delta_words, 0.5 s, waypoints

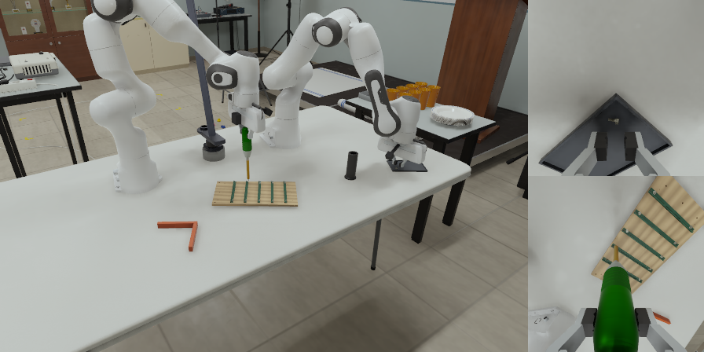R -64 559 1306, -3 100 -2, 55 0 -83, 36. L 572 758 1454, 0 100 0, -70 0 72, 16. Camera 786, 0 49 87, 100 0 0

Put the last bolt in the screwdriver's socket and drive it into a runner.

R left 2 down 8 near 3 tipaway 0 close 36 L down 5 near 3 tipaway 0
